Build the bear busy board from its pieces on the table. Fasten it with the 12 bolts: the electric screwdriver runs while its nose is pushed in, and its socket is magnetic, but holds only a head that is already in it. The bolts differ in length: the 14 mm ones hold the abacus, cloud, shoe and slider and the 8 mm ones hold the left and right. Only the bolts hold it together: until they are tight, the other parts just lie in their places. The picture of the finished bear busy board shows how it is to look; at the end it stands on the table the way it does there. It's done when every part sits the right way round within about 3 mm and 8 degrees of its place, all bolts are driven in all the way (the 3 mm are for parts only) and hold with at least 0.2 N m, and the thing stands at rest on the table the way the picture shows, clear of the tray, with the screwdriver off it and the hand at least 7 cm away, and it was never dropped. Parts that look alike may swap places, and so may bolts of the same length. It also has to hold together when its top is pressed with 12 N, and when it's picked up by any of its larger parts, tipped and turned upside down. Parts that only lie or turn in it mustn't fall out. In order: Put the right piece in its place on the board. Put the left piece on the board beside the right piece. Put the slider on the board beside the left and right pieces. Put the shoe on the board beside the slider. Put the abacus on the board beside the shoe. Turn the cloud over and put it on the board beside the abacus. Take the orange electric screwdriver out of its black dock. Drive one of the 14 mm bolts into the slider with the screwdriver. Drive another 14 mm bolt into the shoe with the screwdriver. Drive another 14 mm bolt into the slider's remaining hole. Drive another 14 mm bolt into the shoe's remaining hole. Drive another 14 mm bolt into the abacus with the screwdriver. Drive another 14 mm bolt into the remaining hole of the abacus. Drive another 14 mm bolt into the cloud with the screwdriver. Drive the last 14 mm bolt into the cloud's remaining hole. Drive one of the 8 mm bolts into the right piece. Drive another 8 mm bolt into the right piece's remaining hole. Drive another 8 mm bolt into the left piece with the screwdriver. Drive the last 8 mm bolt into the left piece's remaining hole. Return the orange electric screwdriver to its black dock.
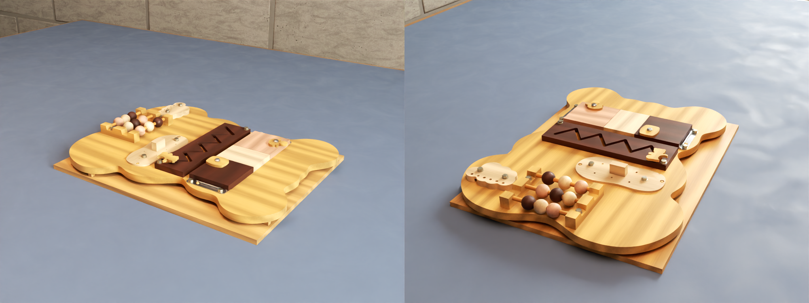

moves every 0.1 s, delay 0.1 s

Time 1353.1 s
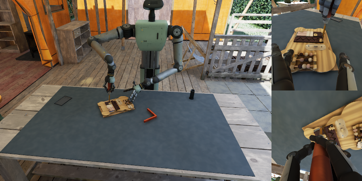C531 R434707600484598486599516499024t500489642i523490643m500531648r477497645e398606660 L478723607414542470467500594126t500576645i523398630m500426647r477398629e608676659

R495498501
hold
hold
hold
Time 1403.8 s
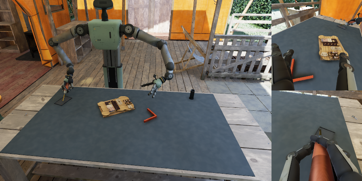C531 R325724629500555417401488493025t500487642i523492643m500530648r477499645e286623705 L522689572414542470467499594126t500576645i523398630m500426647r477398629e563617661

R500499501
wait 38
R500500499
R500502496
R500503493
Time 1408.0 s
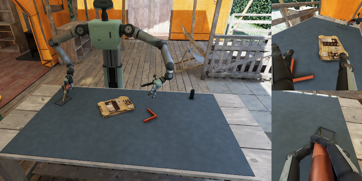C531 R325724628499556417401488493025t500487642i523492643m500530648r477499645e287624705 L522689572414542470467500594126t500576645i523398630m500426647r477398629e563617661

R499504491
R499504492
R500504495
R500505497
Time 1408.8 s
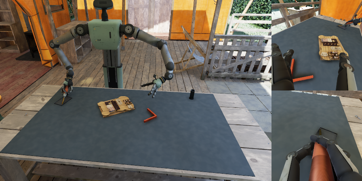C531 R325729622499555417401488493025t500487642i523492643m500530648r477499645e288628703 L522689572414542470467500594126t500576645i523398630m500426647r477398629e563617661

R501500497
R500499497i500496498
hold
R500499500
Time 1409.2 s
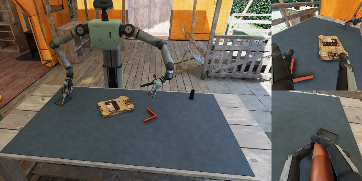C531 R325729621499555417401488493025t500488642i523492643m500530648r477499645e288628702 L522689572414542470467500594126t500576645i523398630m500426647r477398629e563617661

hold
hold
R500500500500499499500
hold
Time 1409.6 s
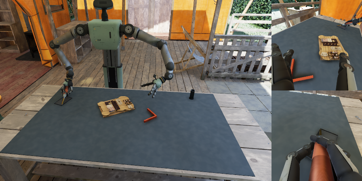C531 R325729621499555416401488493025t500488642i523492643m500530648r477499645e288628702 L522689572414542470467500594126t500576645i523398630m500426647r477398629e563617661

hold
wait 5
Rr500494497
hold
R500500500501498503500
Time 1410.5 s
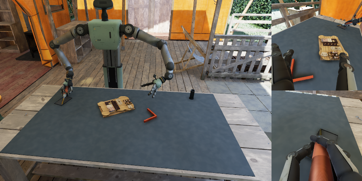C531 R325729620499555416401488493025t500488642i523492643m500530648r477498645e289628702 L522689572414542470467500594126t500576645i523398630m500426647r477398629e563617661

R500500500501494510500r500495498
R500501501501491514500
R500501501502490515500
R500501501502490516500
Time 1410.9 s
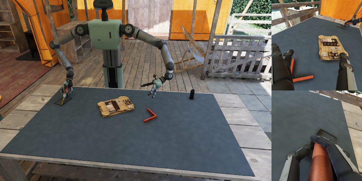C531 R325730620498556417406470483025t500488642i523491643m500530648r477498645e289629702 L522689572414542470467500594126t500576645i523398630m500426647r477398629e563617661

R500501501502490516500
R500501502502490516500
R500501502501490516500
R500501501501490516500m500469490
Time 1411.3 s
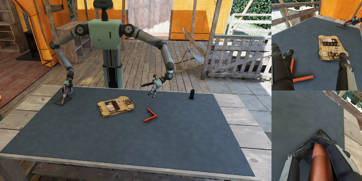C531 R325730621495556417420448470025t500488642i523491643m500530648r477498645e289629702 L522689572414542470467500594126t500576645i523398630m500426647r477398629e563617661

R500501501502490516500
R499501501502491516500
R499501501502491516500
R499501501502490516500
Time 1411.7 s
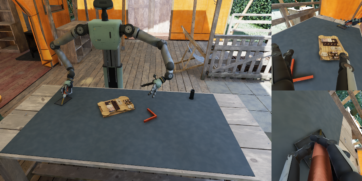C531 R324731621492556417440431460025t500488642i523491643m500530648r477498645e290631701 L522689572414542470467500594126t500576645i523398630m500426647r477398629e563617661

R499501500502490515500
R499501500502490516500
R499501501502490516500
R499500501502494510500
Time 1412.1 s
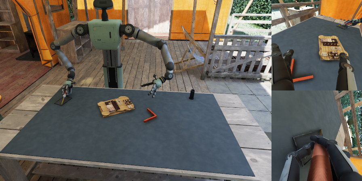C531 R323731621490555417464420451025t500487642i523491643m500530648r477498645e290632701 L522689572414542470467500594126t500576645i523398630m500426647r477398629e563617661

R500500500501501497500
R501499499500506487500i500497498
R502499500500508484500
R502499500500509483500
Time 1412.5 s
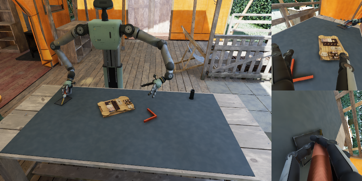C531 R324731621491556418451425455025t500487642i523491642m500530648r477498645e290631701 L522689572414542470467500594126t500576645i523398630m500426647r477398629e563617661

R501499500499509483500
R501499500499508483500
R501499499500508483500
R501498499500509483500i500498499
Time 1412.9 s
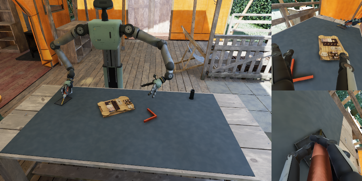C531 R324731621494556418429440464025t500488642i523491642m500530648r477498645e289630702 L522689572414542470467500594126t500576645i523398630m500426647r477398629e563617661

R501498499500509483500
R501499500500508484500
R501499500500508484500
R501499499500509483500
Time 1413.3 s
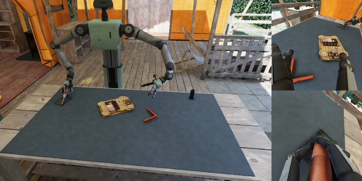C531 R325730620496556417412459476025t500488642i523491642m500530648r477498645e289629703 L522689572414542470467500594126t500576645i523398630m500426647r477398629e563617661

R501499499500509483500r500495497
R500498500499508483500
R500498500500508483500
R500499500500507487500r500496498
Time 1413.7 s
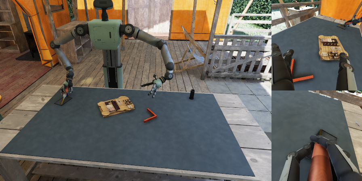C531 R325729620499555417402483489025t500488642i523491642m500530648r477498644e289629704 L522689572414542470467500594126t500576645i523398630m500426647r477398629e563617661

hold
R500500500501500498500
hold
hold
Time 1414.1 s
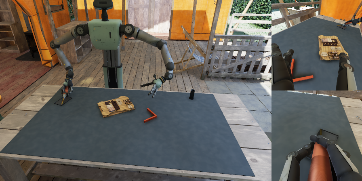C531 R325729620500555416401488493025t500488642i523491642m500530648r477498645e289629704 L522689572414542470467500594126t500576645i523398630m500426647r477398629e563617661

hold
hold
Re517516554
hold
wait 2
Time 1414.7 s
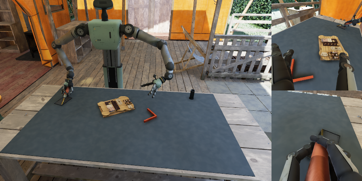C531 R327730620500555417401489493025t500488642i523491642m500531648r477498645e293633717 L521689572414542470467500594126t500576645i523398630m500426647r477398629e563617661

hold
Rr500495498
hold
hold
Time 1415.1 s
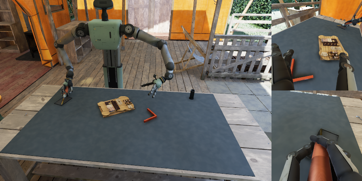C531 R326729620500555417401488492025t500488642i523491642m500531648r477498645e293633718 L522689572414542470467499594126t500576645i523398630m500426647r477398629e563618661

hold
R500498500
R500497501
R500494504
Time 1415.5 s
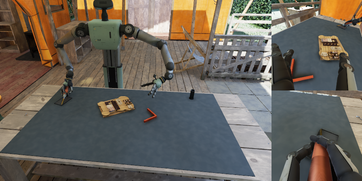C531 R326729620500555417401489492025t500488642i523491642m500531648r477499645e293632718 L522689572414542470467499594126t500576645i523398630m500426647r477398629e563618661

R500490506501499501500
R499486506501499502500
R497484504502496506500
R496483499506491513500
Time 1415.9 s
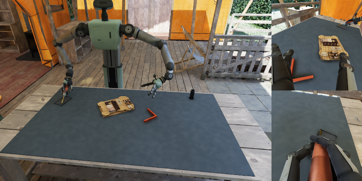C531 R325724622500557418402484489025t500488642i523491642m500531648r477498645e290626717 L522689572414542470467500594126t500576645i523398630m500426647r477398629e563617661

R495483493510485520500
R495483487514478527500
R496483484516474530500
R496482482516473529500
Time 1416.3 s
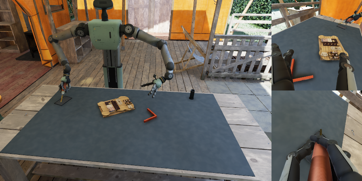C531 R323718617499572431422456455025t500488642i523491642m500531648r477498645e284614709 L521689572414542470467499594126t500576645i523398630m500426647r477398629e563617661

R496483483516472526500
R495484484516471523500
R494484485516470522500
R494483484517468521500
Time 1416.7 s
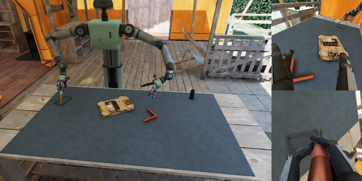C531 R321711610496586449470450419025t500488642i523491642m500531648r477498645e283613702 L522689572414542470467499594126t500576645i523398630m500426647r477398629e563617661

R495483484518467519500e508522469
R495483484518466516500i500499500
R497484483518466514500
R497486484518466512500m500468489
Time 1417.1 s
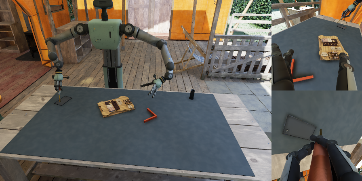C531 R318704603493595470527473408025t500488642i523492643m500531648r477498645e287621687 L521689572414542470467499594126t500576645i523398630m500426647r477398629e563617661

R498487484518467509500i500498499e516510450
R499488487515472506500e510490454
R500489490512477504500e505474460
R499489492511480503500e505469464
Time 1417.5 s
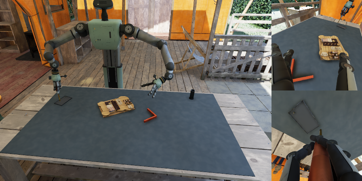C531 R317700597491599489566497425025t500488642i523492643m500531648r477498645e291618669 L522689572414542470467499594126t500576645i523398630m500426647r477398629e563617661

R499491493509482502500t500524486e506473468
R499493493507486502500e507480475
R499495496504492501500
R499497499501497500500
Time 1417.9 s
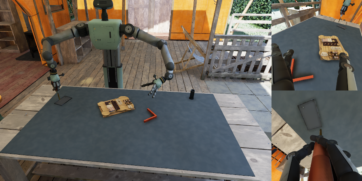C531 R316697594490599498581507441025t500488642i523492643m500531648r477498645e293609659 L522689572414542470467499594126t500576645i523398630m500426647r477398629e563617661

hold
hold
hold
Ri500497499
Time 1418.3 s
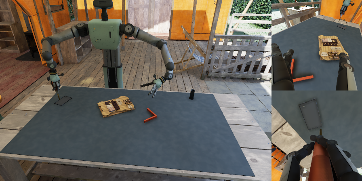C531 R316697594490599498581507442025t500488642i523491643m500531648r477498645e293609659 L522689572414542470467499594126t500576645i523398630m500426647r477398629e563617661

hold
Ri500497498
hold
hold
Ri500498499
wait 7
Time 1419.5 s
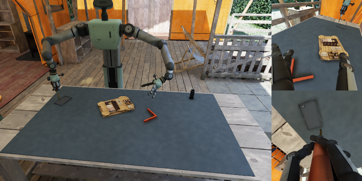C531 R316697594490599498581507441025t500488642i523491643m500531648r477498645e293609659 L522689572414542470467499594126t500576645i523398630m500426647r477398629e563617661

hold
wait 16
Rt500523486
hold
hold
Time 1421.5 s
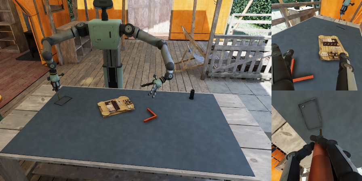C531 R316697594490599498581507441025t500488642i523491643m500531648r477498645e293609659 L522689572414542470467499594126t500576645i523398630m500426647r477398629e563617661

hold
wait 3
B500502500
B502509500
R501498501 B504520500
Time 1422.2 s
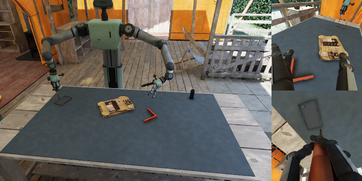C531 R317698594490600498581506441025t500488642i523491643m500531648r477498645e295609658 L522689572414542470467500594126t500576645i523398630m500426647r477398629e564617660

B506530501
B507539502
B508547502
B510553501
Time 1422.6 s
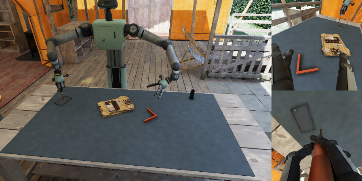C531 R334697588490600498581507442025t500488642i523491643m500531648r477498645e311610653 L540689567414542470466499594126t500576645i523398630m500426647r477398629e580617656

B511558501
B511562502
B511563502
B512563502
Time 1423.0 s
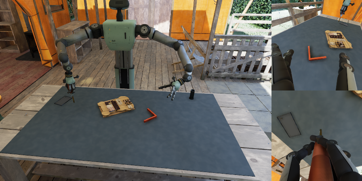C531 R361697580490600498581507442025t500488642i523491643m500531648r477498645e337609645 L567689560415542469466499594126t500576645i523398630m500426647r477398629e607617649

B512562502
B511558502
B509553501
B508546501
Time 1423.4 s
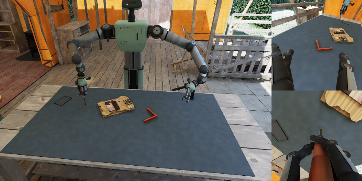C531 R388697572490599498582507443025t500488642i523491643m500531648r477498645e363609637 L593690553415542469465499594126t500576645i523398630m500426647r477398629e632617643

B507540501
B506530501
B504520501
B502510500
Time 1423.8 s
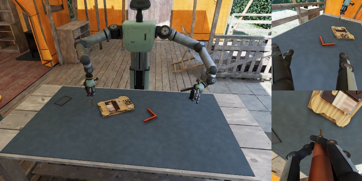C531 R402697568490599498582507443025t500488642i523491643m500531648r477498645e377609633 L608690550415542469465499594126t500576645i523398630m500426647r477398629e646617640

hold
hold
hold
hold
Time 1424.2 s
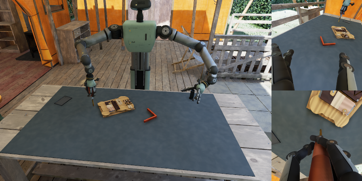C531 R401698569490600498582507443025t500488642i523491643m500531648r477498645e377609633 L607689550415542469465500594126t500576645i523398630m500426647r477398629e647617639

hold
hold
hold
hold
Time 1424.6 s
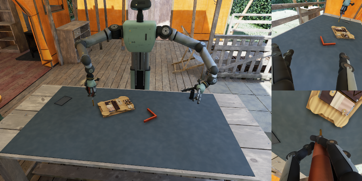C531 R402697568490599498582507443025t500488642i523491643m500531648r477498645e377609633 L608689550415542469465499594126t500576645i523398630m500426647r477398629e647617639

hold
hold
hold
hold
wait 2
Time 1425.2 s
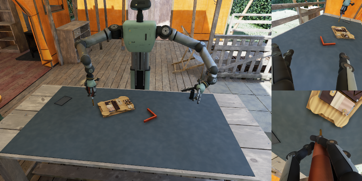C531 R402697568490599498582507443025t500488642i523491643m500531648r477498645e377609633 L607689550415542469465499594126t500576645i523398630m500426647r477398629e647617639

hold
hold
hold
hold
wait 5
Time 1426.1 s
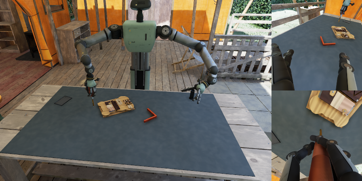C531 R402697568490599498582507443025t500488642i523491643m500531648r477498645e377609633 L607689550415542469465499594126t500576645i523398630m500426647r477398629e647617639

hold
hold
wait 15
R503498501 L496500502
R508498500e504498493 L491501502500501500500
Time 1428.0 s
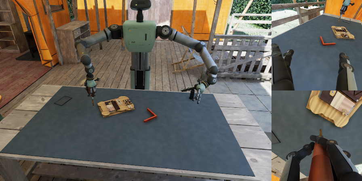C531 R402697568490599498582507443025t500488642i523491643m500531648r477498645e377610633 L607689550415542469465500594126t500576645i523398630m500426647r477398629e647617639

R515498498 L484503502500502500500
R523498497t500523487e509496484 L476506501500502500500
R533499495500501501500e514492476 L468509502500503500500
R542499493e520489470 L462510503500504500500
